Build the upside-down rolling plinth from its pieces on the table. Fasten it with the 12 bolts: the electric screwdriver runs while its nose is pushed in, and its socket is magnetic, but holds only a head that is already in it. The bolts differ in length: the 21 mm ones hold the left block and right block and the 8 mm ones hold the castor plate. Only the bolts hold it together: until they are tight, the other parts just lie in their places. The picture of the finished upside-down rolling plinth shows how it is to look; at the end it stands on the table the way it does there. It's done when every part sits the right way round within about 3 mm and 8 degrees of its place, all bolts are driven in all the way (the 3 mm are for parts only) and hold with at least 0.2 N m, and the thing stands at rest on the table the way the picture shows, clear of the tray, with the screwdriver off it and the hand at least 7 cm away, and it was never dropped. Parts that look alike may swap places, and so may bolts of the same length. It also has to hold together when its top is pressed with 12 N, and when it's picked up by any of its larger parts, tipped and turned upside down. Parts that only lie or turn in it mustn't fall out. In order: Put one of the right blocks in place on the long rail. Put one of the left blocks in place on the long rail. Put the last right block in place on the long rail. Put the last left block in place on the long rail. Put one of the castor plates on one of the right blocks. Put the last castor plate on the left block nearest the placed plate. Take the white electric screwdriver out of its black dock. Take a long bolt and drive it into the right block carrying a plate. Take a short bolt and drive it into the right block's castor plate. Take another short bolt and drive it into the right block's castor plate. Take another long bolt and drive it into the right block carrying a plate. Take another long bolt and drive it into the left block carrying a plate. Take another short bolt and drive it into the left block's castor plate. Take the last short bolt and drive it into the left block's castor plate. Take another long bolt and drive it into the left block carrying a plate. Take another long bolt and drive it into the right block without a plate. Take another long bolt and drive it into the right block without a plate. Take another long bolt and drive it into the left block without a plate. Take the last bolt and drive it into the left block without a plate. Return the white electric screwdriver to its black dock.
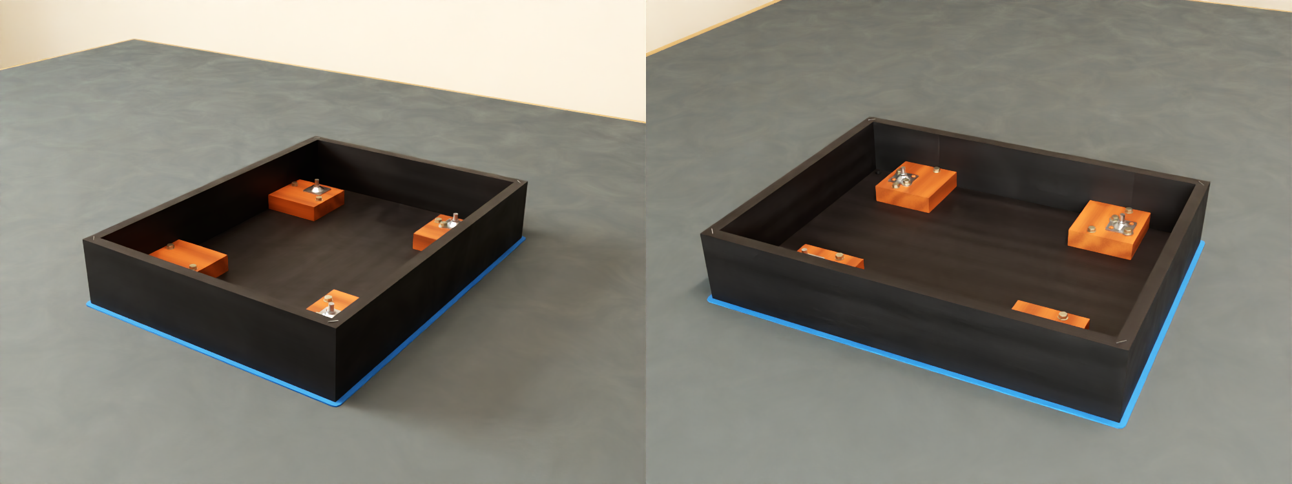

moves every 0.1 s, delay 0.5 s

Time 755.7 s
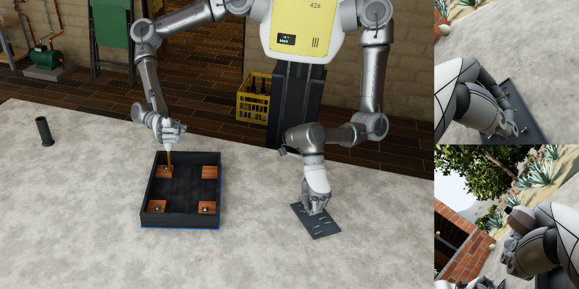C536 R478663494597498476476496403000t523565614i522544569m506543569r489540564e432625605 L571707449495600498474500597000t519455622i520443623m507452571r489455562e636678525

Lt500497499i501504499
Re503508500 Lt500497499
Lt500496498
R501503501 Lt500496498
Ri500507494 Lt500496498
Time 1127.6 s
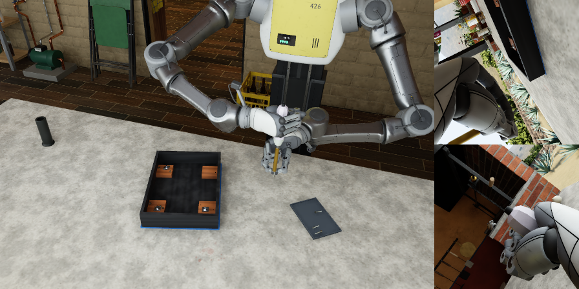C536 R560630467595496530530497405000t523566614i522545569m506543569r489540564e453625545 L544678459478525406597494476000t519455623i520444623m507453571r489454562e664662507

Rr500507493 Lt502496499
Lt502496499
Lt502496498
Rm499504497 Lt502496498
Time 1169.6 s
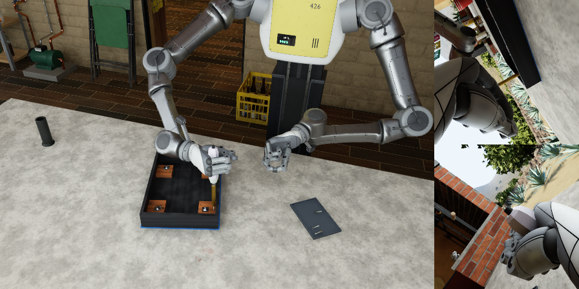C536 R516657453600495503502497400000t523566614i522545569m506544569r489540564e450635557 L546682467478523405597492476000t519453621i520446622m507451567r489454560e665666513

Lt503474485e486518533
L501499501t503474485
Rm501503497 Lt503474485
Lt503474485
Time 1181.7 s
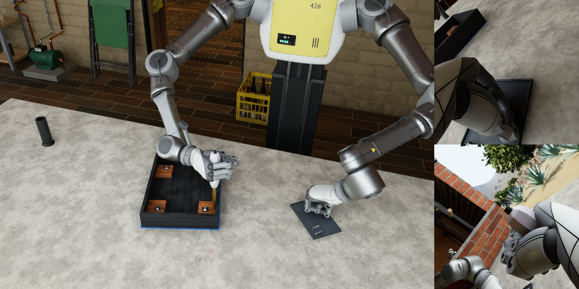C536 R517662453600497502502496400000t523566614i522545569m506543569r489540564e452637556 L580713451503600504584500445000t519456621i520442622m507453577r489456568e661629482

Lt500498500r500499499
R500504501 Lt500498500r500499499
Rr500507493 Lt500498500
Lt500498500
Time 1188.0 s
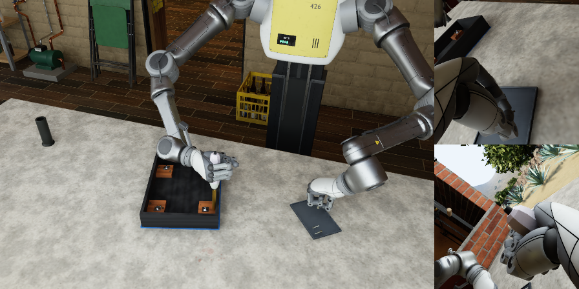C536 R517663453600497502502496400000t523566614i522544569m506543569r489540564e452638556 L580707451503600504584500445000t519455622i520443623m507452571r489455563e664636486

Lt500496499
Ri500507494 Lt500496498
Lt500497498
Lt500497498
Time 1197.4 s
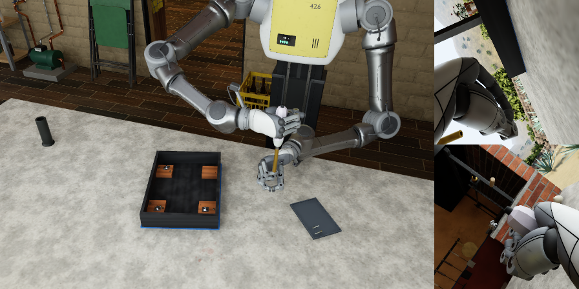C536 R559630466595495531531497405000t523566614i522545569m505544569r489540564e454625544 L544695459495525403600504496000t519454622i520443623m507452571r489455563e652682535

Rm500504497r499507493
hold
hold
hold
hold
Rm501503496
hold
hold
hold
hold
hold
Rm500504497
hold
hold
Ri501506494
hold
Rm499504496
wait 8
Rm500503497
hold
hold
Rm501504497
hold
hold
hold
Rm500503496
Ri500507494
hold
hold
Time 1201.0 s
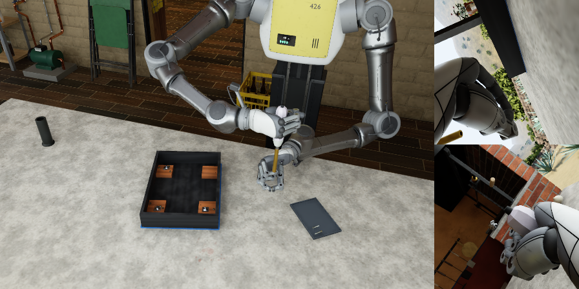C536 R559630466595495531531497405000t523566614i522545569m506543569r489540564e454625544 L544695459495525403600504496000t519454622i520443623m507452571r489455563e652682535

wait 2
Lt501497499
Rm499504497 Lt501497499
Ri501506494 Lt501497499
Lt501497499
Rr500507493 Lt501497499
Rm500503496 Lt501497499
Lt501497499
Lt501497499
Lt501497499
Lt501497499
Lt501497499
Lt501497499
Rm501504497 Lt501497499
Lt501497499
Lt501497499
Lt501497498
hold
Lt502497499
Lt502497499
Rm499503496 Lt502497499
Ri501506493 Lt502497499
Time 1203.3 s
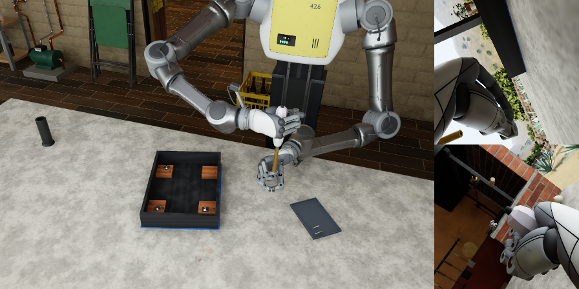C536 R559630466595495531531497405000t523566614i522545569m506544569r490540564e454625544 L544695459495525403600504496000t519454622i520443623m507452571r489455563e652682535

Rr499507494 Lt502497499
Lt502497499
Lt502497499
Lt502497499
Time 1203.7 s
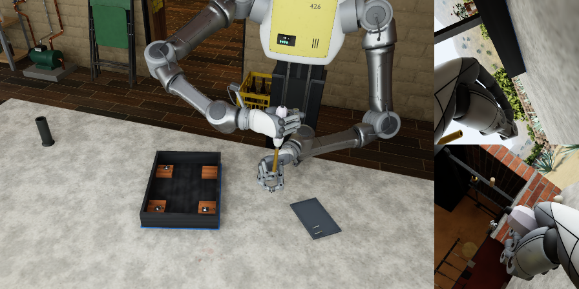C536 R559630466595495531531497405000t523566614i522545569m506544569r490540564e454625544 L544695459495525403600504496000t519454622i520443623m507452571r489455563e652682535

Lt502497499
Lt502497499
Rr499507493 Lt502497499
Lt502497499
Lt502497499
Rm501504497 Lt502497499
Lt502497499
Lt502497499
Lt502497499
Lt502497499
Lt502497499
Lt502497499
Rm499503496 Lt502497499
Ri501507494 Lt502497499
Lt502497499
Lt502497499
Rr500507493 Lt502497499
Lt502497499
Lt502497499
Lt502497499
Ri500506494 Lt502497499
Rm501504497 Lt502497499
Lt502497499
Lt502497499
Lt502497499
Lt502497499
Lt502497499
Lt502497499
Rm499503496 Lt502497499
Lt502497499
Lt502497499
Lt502497499
Lt502497499
Rr499507494 Lt502497499
Lt502497499
Lt502497499
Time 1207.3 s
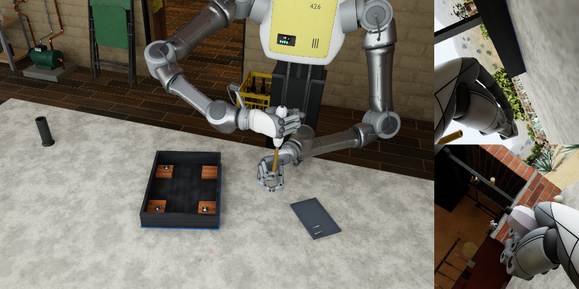C536 R559630466595495531531497405000t523566614i522545569m505543569r489540564e454625544 L544695459495525403600504496000t519454622i520443623m507452571r489455563e652682535

Ri501506493 Lt502497499
Rm501504497 Lt502497499
Rr499507493 Lt502497499
Lt502497499
Lt502497499
Lt502497499
Lt502497499
Lt502497499
Lt502497499
Rm499503496 Lt502497499
Rr500507493 Lt502497499
Lt502497499
L501498500500499500500t502497499
L500494501500494500500t502497499
L498489501500488500500t502497499
L497485501501482501500t502497499e467506510
Ri501507494 L496482500502478501500t502497499
L496480500502476501500t502497499e455502501
Rm501504497 L497480500501476501500t502497499e455499496
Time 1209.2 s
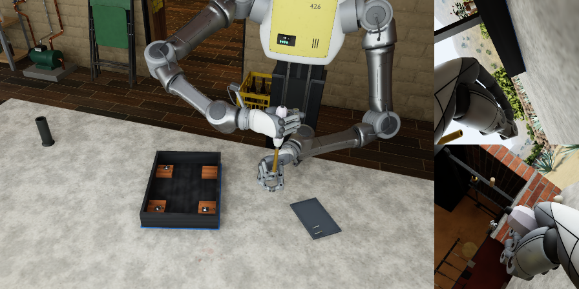C536 R559630466595495531531497405000t523566614i522544569m505543569r489540564e454625544 L544695459498526403600504499000t519454622i520443623m507452571r489455563e650683536

L497481499501479501500t502497499
L498485500501484500500t502497499
L499490501500491500500t502497499
Lt502497499
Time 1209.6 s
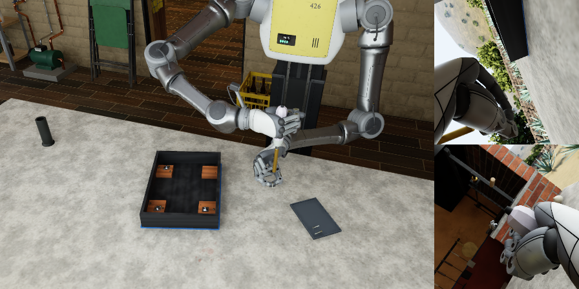C536 R559630467595495531531497405000t523566614i522545569m505543569r490540564e454625544 L544688459525528407596505528000t519454622i520443623m507452571r489455563e635685540

Lt502497499
L502499500500499500500t502497498
L501499501t502497498
Rm499503496r499507493 Lt502497499
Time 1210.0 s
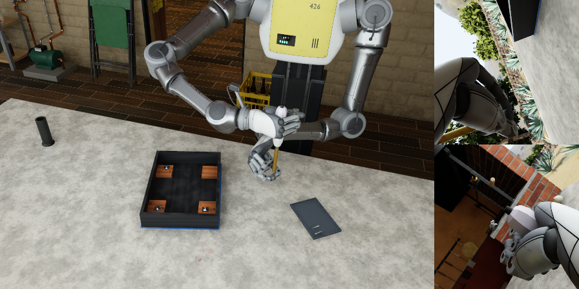C536 R559630466595494531531497405000t523566614i522545569m506544569r490540564e454625544 L543682459545529416587506549000t519454622i520443623m507452571r489455563e621684540

Lt502497499i500503499
Lt502497499
Lt502497499
Lt502497498
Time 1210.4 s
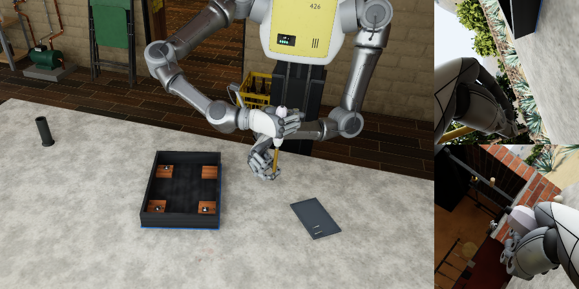C536 R559630466595495531531497405000t523566614i522545569m506544569r490540564e454625544 L544682459547529417586506550000t519454622i520443623m507452571r489455563e620684540

Lt502497498
Lt502497498
Lt502496499
Lt502496499
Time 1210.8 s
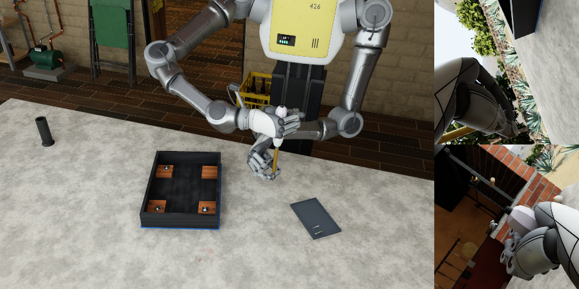C536 R559630466595495531531497405000t523566614i522545569m505543569r489540564e454625544 L543682459547529417586506550000t519454622i520443623m507452571r489455563e620684541

Lt502496499
Rm501504497 Lt502497498
Lt502497498
Lt502497498
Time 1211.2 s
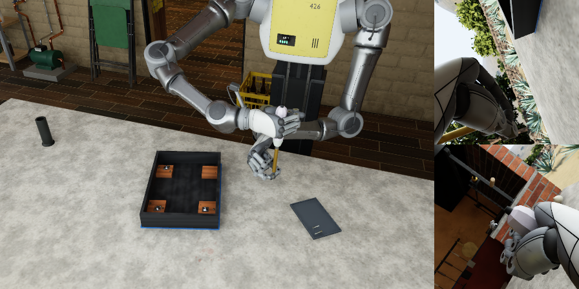C536 R559630466595495531531497405000t523566614i522545569m505543569r489540564e454625544 L543682459547529416586506550000t519455622i520444623m507452571r489455563e620684541

Lt502496499
Lt502496499
Ri500506493 Lt502496499
Lt502497498
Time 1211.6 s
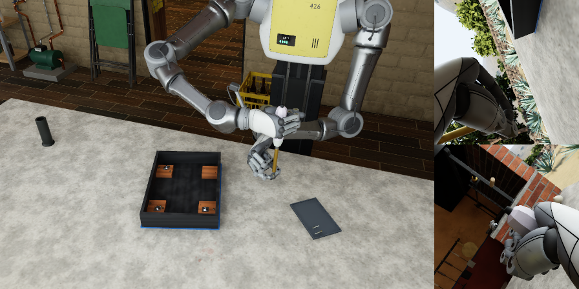C536 R559630466595495531531497405000t523566614i522545569m506544569r489540564e454625544 L543682459547529416586506550000t519454622i520443623m507452571r489455563e620684541

Rm499503496 Lt502497498
Lt502497498
Lt502496498
Lt502496499
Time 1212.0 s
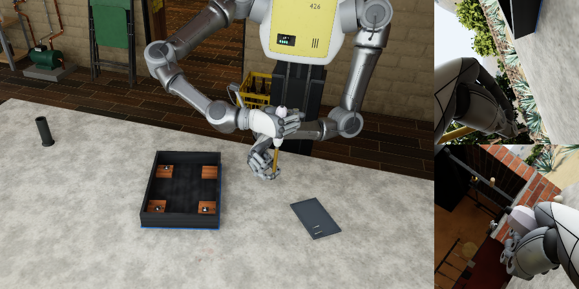C536 R559630466595495531531497405000t523566614i522545569m506544569r489540564e454625544 L543682459547529416586506550000t519454622i520443623m507452571r489455563e620684541

Lt502496499
Lt502496498
Ri501506494 Lt502497498
Lt502497498
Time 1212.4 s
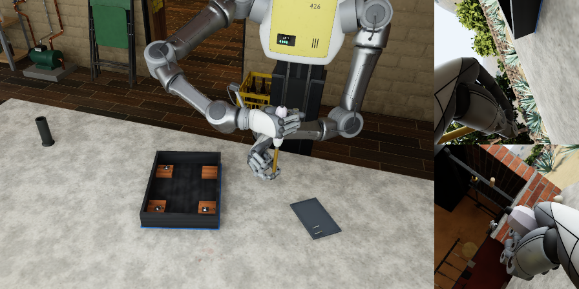C536 R559630466595495531531497405000t523566614i522545569m505543569r489540564e454625544 L543682459547529416586506550000t519454622i520443623m507452571r489455563e620684541

Rm501504497 Lt502497498
Lt502496499
Lt502496499
Lt502496499
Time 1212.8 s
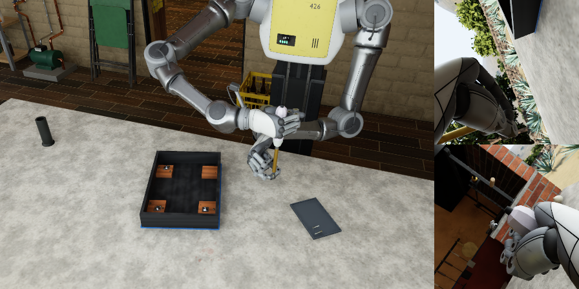C536 R559630466595495531531497405000t523566614i522545569m505543569r489540564e454625544 L543682459547529416586506550000t519454622i520443623m507452571r489455563e620684541

Lt502497498
Rr500507494 Lt502497498
Lt502497498
Lt502496498
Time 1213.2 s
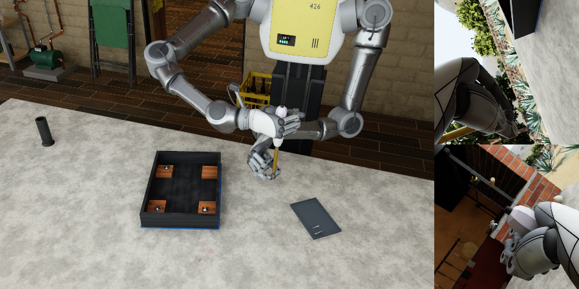C536 R559630466595495531531497405000t523566614i522545569m506544569r489540564e454625544 L543682459547529416586506550000t519454622i520443623m507452571r489455563e620684541

Rm499503496 Lt502496499
Lt502496499
Rr499507493 Lt502496498
Lt502497498
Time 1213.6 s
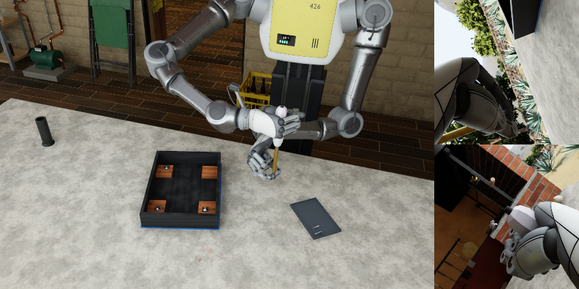C536 R559630466595495531531497405000t523566614i522545569m506544569r490540564e454625544 L543682459547529416586506550000t519454622i520443623m507452571r489455563e620684541

Lt502497498
Lt502497498
Lt502496498
Lt502496499
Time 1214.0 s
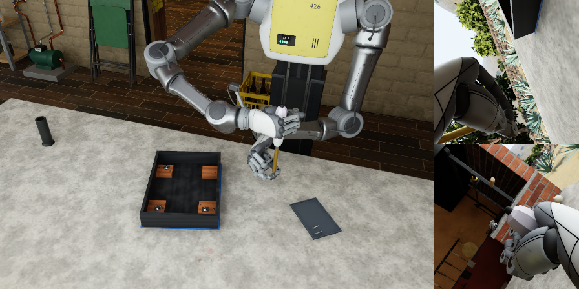C536 R559630466595495531531497405000t523566614i522545569m505543569r490540564e454625544 L543682459547529416586506550000t519454622i520443623m507452571r489455563e620684541

Lt502496499
Rm501503497 Lt502496499
Lt502497498
Lt502497498
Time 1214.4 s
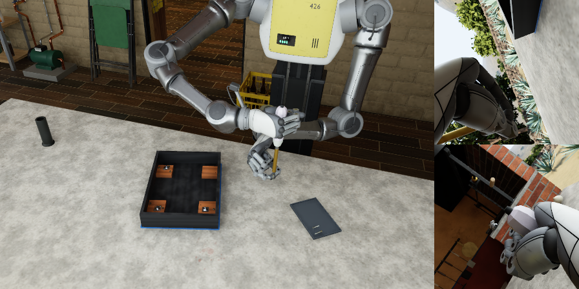C536 R559630466595495531531497405000t523566614i522545569m505543569r489540564e454625544 L543682459547529416586506550000t519455622i520444623m507452571r489455563e620684541

Lt502497498
Lt502497498
Lt502496499
Lt502496499
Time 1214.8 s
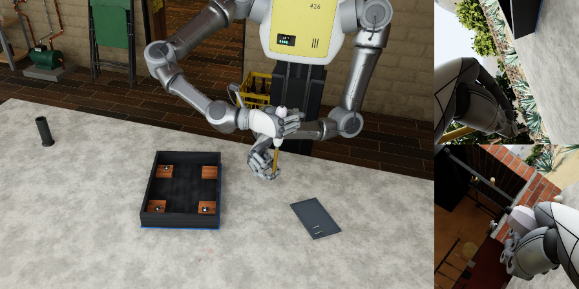C536 R559630466595495531531497405000t523566614i522545569m506543569r489540564e454625544 L543682459547529416586506550000t519454622i520443623m507452571r489455563e620684541

Lt502496499
Rm500504497 Lt502497498
Lt502497498
Lt502497498
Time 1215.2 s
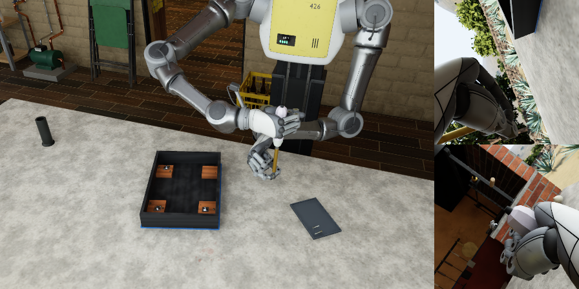C536 R559630466595495531531497405000t523566614i522545569m506543569r489540564e454625544 L543682459547529416586506550000t519455622i520444623m507452571r489455563e620684541

Rm499503497 Lt502497498
Lt502496499
Lt502496499
Rm500503496 Lt502496499
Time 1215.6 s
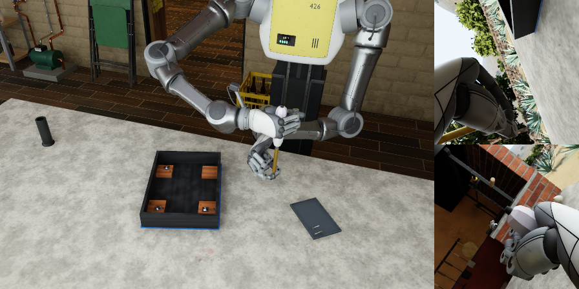C536 R559630466595495531531497405000t523566614i522545569m506544569r489540564e454625544 L543682459547529416586506550000t519454622i520443623m507452571r489455563e620684541

Lt502497498
L501498501t502497498
L501496501502501498500t502497498
L501494502t502497498
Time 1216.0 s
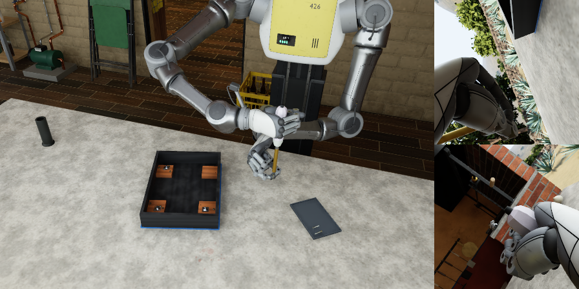C536 R559630466595495531531497405000t523566614i522545569m505544569r489540564e454625544 L543682459547529416586506550000t519454622i520443623m507452571r489455563e620684541

Ri501506493 L501493502501500499500t502496499
L501493501t502496499
L501494501t502496499
L502495501t502497498
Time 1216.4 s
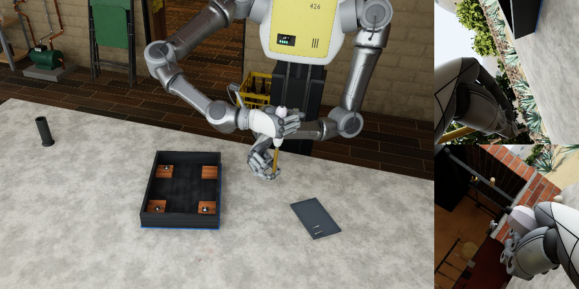C536 R559630466595495531531497405000t523566614i522545569m506543569r489540564e454625544 L543682459547529417586505550000t519455622i520443623m507452571r489455563e620684541

Lt502497498
L501498501t502497498
Rm501504497 Lt502496499
L501502501t502496499
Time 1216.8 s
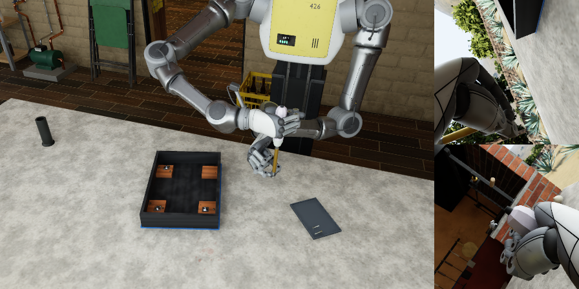C536 R559630466595495531531497405000t523566614i522544569m506543569r489540564e454625544 L543679460547530417587503550000t519454622i520443623m507452571r489455563e619684541

L501508501t502496498
L501513501t502497498
L500514501t502497498
L500511501t502497498
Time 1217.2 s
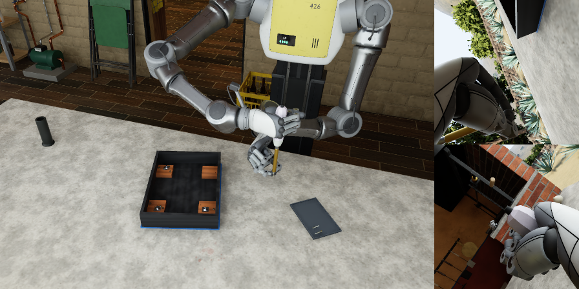C536 R559630466595495531531497405000t523566614i522544569m506543569r489540564e454625544 L543679460547530417587503550000t519455622i520443623m507452571r489455563e619684541

L501506500t502496498
Rm499503496 Lt502496499
Lt502496499
Lt502496499
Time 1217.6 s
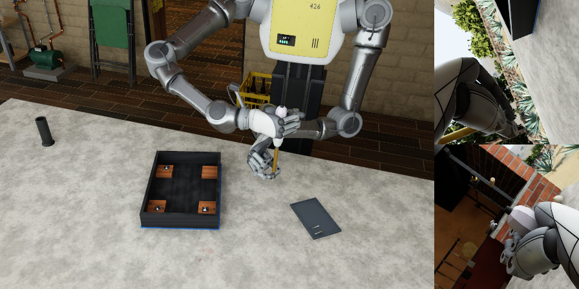C536 R559630466595495531531497405000t523566614i522544569m506544569r489540564e454625544 L543684460547530417587503550000t519455622i520443623m507452571r489455563e620684541

Ri501507494 Lt502497498
L501499501t502497498
Lt502497498
Lt502496499
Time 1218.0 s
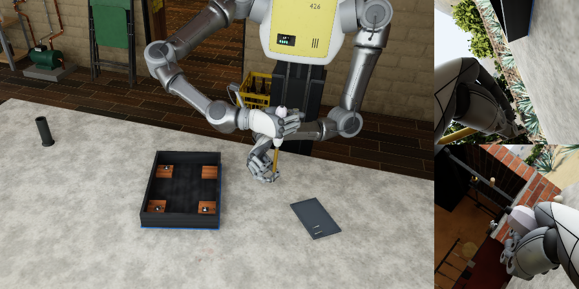C536 R559630466595495531531497405000t523566614i522544569m506544569r489540564e454625544 L543686459547530417587503550000t519455622i520443623m507452571r489455563e620684541

Lt502496499
Lt502496498
Ri500506494 L501499501t502497498
Lt502497498
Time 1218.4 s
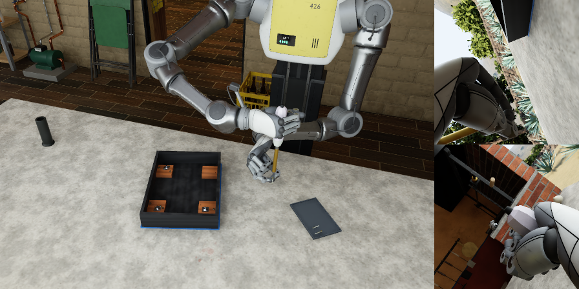C536 R559630466595495531531497405000t523566614i522545569m506543569r489540564e454625544 L543685459547530417587503550000t519455622i520443623m507452571r489455563e620684541

Rm501504497 Lt502497499
Lt502496499
Lt502496499
Lt502497498
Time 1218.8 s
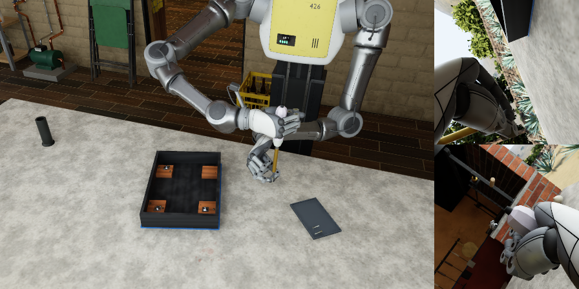C536 R559630466595495531531497405000t523566614i522545569m506543569r489540564e454625544 L543685460547530417587503550000t519454622i520443623m507452571r489455563e620684541

Lt502497498
Lt502497498
Lt502496499
Lt502496499
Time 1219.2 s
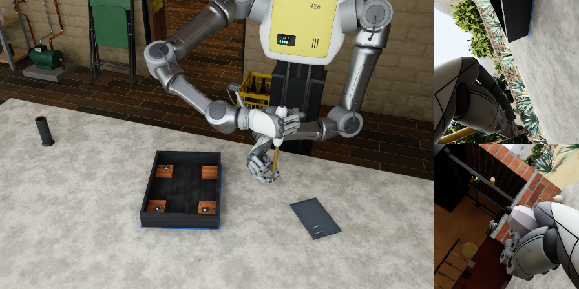C536 R559630466595495531531497405000t523566614i522545569m506544569r489540564e454625544 L543685460547530417587503550000t519454622i520443623m507452571r489455563e620684541

Rm499503496 Lt502496499
Rr499507492 Lt502497498
Ri501506493 Lt502497498
Lt502497498
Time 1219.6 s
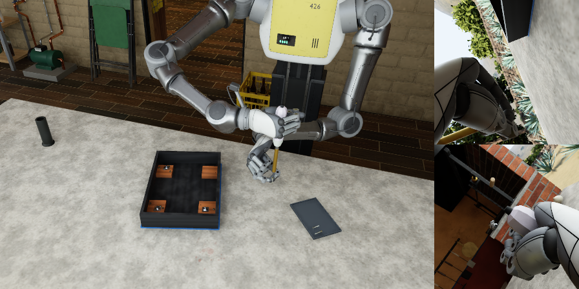C536 R559630466595495531531497405000t523566614i522545569m506544569r489540564e454625544 L543685460547530417587503550000t519455622i520443623m507452571r489455563e620684541

Lt502497499
Rr500507493 Lt502496499
Lt502496499
Lt502497498
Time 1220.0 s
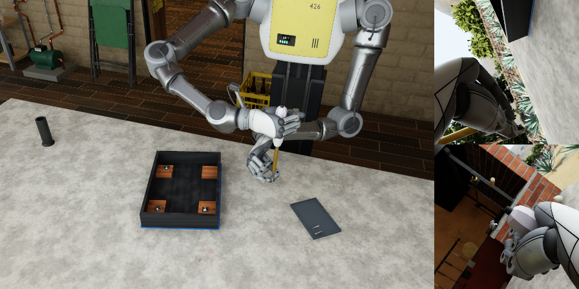C536 R559630466595495531531497405000t523566614i522545569m505543569r489540564e454625544 L543685460547530417587503550000t519455622i520443623m507452571r489455563e620684541

Rm501504497 Lt502497498
Lt502497499
Lt502496499
Rr499507494 Lt502496499
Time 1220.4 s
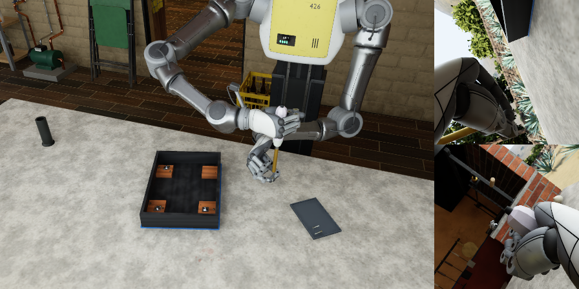C536 R559630466595495531531497405000t523566614i522544569m505543569r489540564e454625544 L543685460547530417587503550000t519454622i520443623m507452571r489455563e620684541

Lt502497498
Lt502497498
Ri501507494 Lt502497499
Lt502497499
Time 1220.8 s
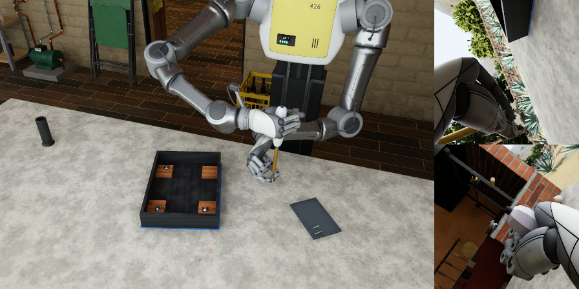C536 R559630466595495531531497405000t523566614i522544569m506544569r490540564e454625544 L543685460547530417587503550000t519454622i520443623m507452571r489455563e620684541

Lt502497499
Rm499503497 Lt502497498
Lt502497498
Lt502497499
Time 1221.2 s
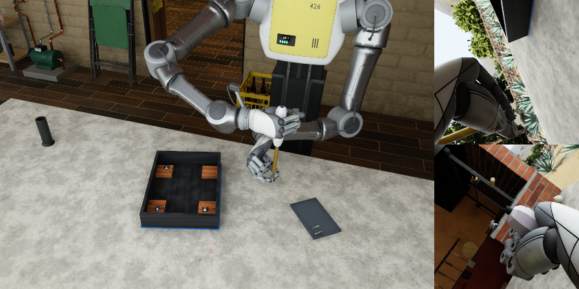C536 R559630466595495531531497405000t523566614i522545569m506544569r489540564e454625544 L543685460547530417587503550000t519455622i520443623m507452571r489455563e620684541

Lt502496499
Lt502496499
Lt502497498
Lt502497498
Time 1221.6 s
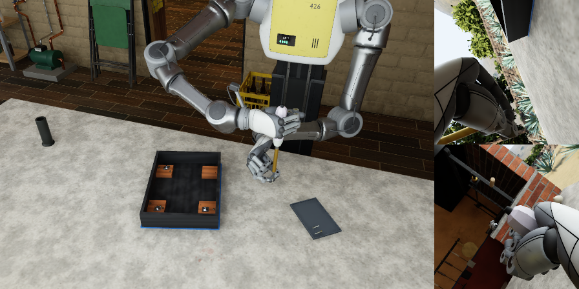C536 R559630466595495531531497405000t523566614i522545569m506544569r489540564e454625544 L543685460547530417587503550000t519455622i520443623m507452571r489455563e620684541

Lt502497499
Rm501503496 Lt502497499
Lt502496499
Lt502497498i500503498
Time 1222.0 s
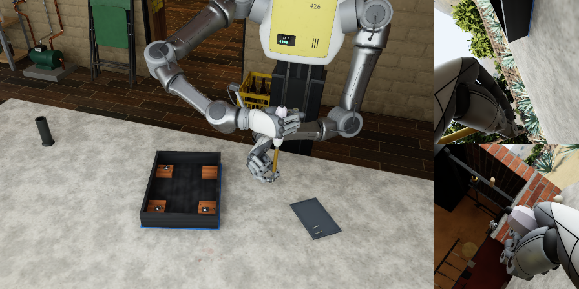C536 R559630466595495531531497405000t523566614i522545569m505544569r489540564e454625544 L543685460547530417587503550000t519454622i520443623m507452571r489455563e620684541

Lt502497498
L501497501t502497498
L502491500501499501500t502496499
L502486500502499502500t502496499e496498495
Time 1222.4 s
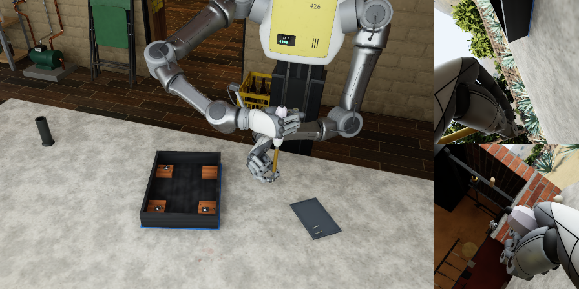C536 R559630466595495531531497405000t523566614i522545569m506543569r489540564e454625544 L543685460547530417587503550000t519454622i520443623m507452571r489455563e620684541

L502486501t502496499
L501488501t502497498e500496489
Rm499504497 L501490501500499500500t502497498e501495486
Rr500507493 L501492500t502497498
